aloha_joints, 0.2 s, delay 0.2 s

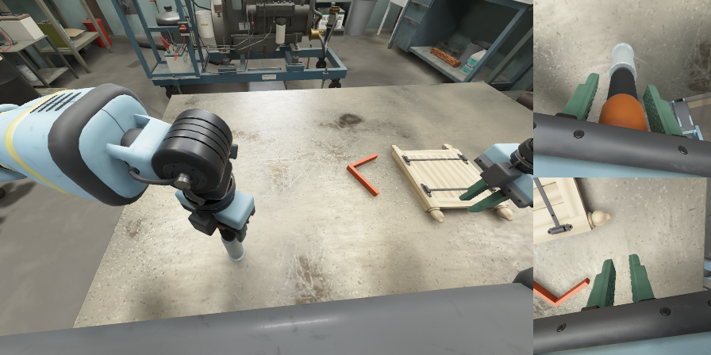R joints 112 92 -81 119 -89 92 121, 374 -472 912, 0 0 -100, -100 5 0, 18. L joints 121 25 -89 125 -87 90 70, 359 59 915, 0 1 -100, -50 -87 -1, 56. Torso joints 377. Base. Head -5 52. Camera 200 -7 1272, 61 -5 -79, -9 -100 0
[2.118, 0.438, -1.556, 2.183, -1.524, 1.578, 1.223, 0.51, 1.957, 1.606, -1.408, 2.085, -1.553, 1.602, 2.104, 0.17, 0.377, 0.000, 0.000, 0.000, -0.087, 0.906]

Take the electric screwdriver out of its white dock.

[2.112, 0.438, -1.559, 2.177, -1.525, 1.575, 1.216, 0.15, 1.957, 1.605, -1.408, 2.085, -1.553, 1.602, 2.104, 0.17, 0.377, 0.000, 0.000, 0.000, -0.087, 0.906]
